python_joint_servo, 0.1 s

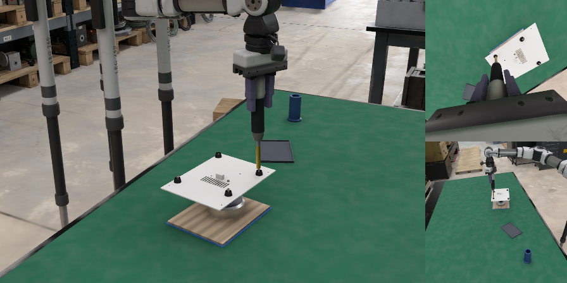R joints 74 99 -88 67 -82 95 24, 723 -407 271, 0 0 -100, -50 -86 0, 34. Torso joints 677. Base. Camera 1157 -1436 670, -43 81 -40, 88 47 -1
arm.servo_j([1.295, 1.729, -1.532, 1.172, -1.438, 1.665, 0.415])
arm.gripper.move(0.034)
torso.move(0.677)
base.move(0.000, 0.000, 0.000)

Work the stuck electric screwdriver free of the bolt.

arm.servo_j([1.295, 1.730, -1.531, 1.171, -1.437, 1.667, 0.414])
arm.gripper.move(0.000)
